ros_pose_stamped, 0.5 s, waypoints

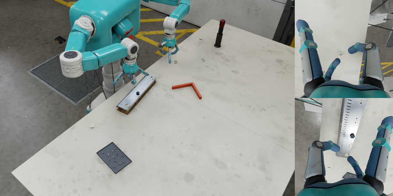R 341 -282 139, 0 0 -100, 81 -59 0, 30, tips 0 -22 111, 95 0 110, 0 22 111, -96 0 108. L 381 96 90, 0 0 -100, -86 -51 0, 31, tips 0 22 111, 92 0 112, 0 -22 111, -95 0 110. Base. Camera 952 -1206 1091, -35 63 -70, 87 49 0
right_pose: {position: {x: 0.3405, y: -0.2818, z: 0.1388}, orientation: {x: -0.892, y: -0.453, z: 0.000, w: 0.002}}
right_gripper: {position: 0.0297}
right_thumb: {thumb_x: 0.0000, thumb_y: -0.0215, thumb_z: 0.1113}
right_index: {index_x: 0.0951, index_y: 0.0000, index_z: 0.1096}
right_middle: {middle_x: 0.0000, middle_y: 0.0215, middle_z: 0.1113}
right_ring: {ring_x: -0.0960, ring_y: 0.0000, ring_z: 0.1085}
left_pose: {position: {x: 0.3810, y: 0.0958, z: 0.0896}, orientation: {x: 0.869, y: -0.495, z: -0.001, w: 0.000}}
left_gripper: {position: 0.0309}
left_thumb: {thumb_x: 0.0000, thumb_y: 0.0223, thumb_z: 0.1111}
left_index: {index_x: 0.0924, index_y: 0.0000, index_z: 0.1119}
left_middle: {middle_x: 0.0000, middle_y: -0.0220, middle_z: 0.1112}
left_ring: {ring_x: -0.0948, ring_y: 0.0000, ring_z: 0.1099}
base: {forward: 0.0000, left: 0.0000, turn_left: 0.000}

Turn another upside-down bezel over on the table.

right_pose: {position: {x: 0.3404, y: -0.2817, z: 0.1389}, orientation: {x: -0.892, y: -0.453, z: 0.000, w: 0.001}}
right_gripper: {position: 0.0293}
right_index: {index_x: 0.0963, index_y: 0.0000, index_z: 0.1090}
right_middle: {middle_x: 0.0000, middle_y: 0.0219, middle_z: 0.1112}
right_ring: {ring_x: -0.0961, ring_y: 0.0000, ring_z: 0.1084}
left_pose: {position: {x: 0.4143, y: 0.2936, z: 0.0801}, orientation: {x: 0.891, y: -0.455, z: -0.001, w: -0.001}}
left_gripper: {position: 0.0328}
left_thumb: {thumb_x: 0.0000, thumb_y: 0.0233, thumb_z: 0.1111}
left_index: {index_x: 0.0948, index_y: 0.0000, index_z: 0.1097}
left_middle: {middle_x: 0.0000, middle_y: -0.0226, middle_z: 0.1111}
left_ring: {ring_x: -0.0964, ring_y: 0.0000, ring_z: 0.1083}
